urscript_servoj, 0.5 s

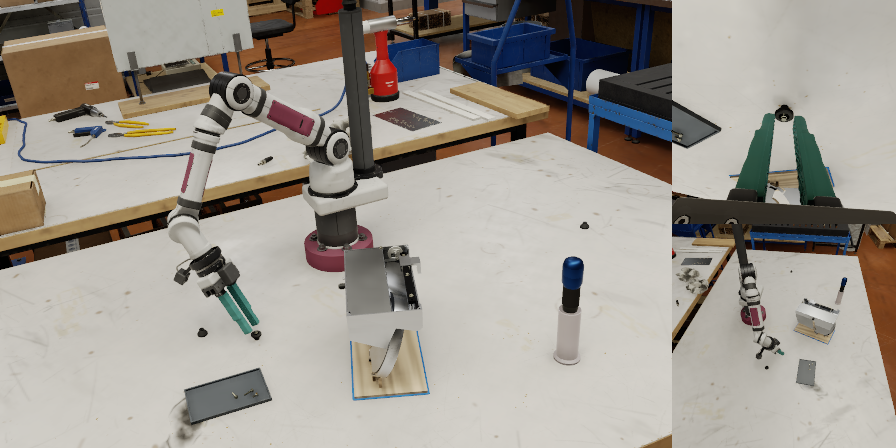R joints 68 45 105 21 55 -156, 230 -290 36, 33 33 -89, -71 71 0, 19. Camera 1382 -471 818, -85 29 -45, 37 92 -10
servoj([1.1858, 0.7911, 1.8286, 0.3664, 0.9624, -2.7235])
rq_move(194)

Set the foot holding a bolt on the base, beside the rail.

servoj([1.1235, 0.6677, 1.8641, 0.2083, 0.9557, -2.5145])
rq_move(153)
